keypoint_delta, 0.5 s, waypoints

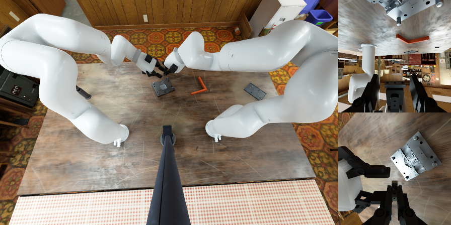R -12 565 498, -49 86 15, 82 51 -25, 9. L -59 587 512, 82 51 -25, 29 0 96, 52. Camera 782, 0 93 36, 100 0 0

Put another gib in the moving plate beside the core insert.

R487516499543527482533511495 L427489509501500499501500499
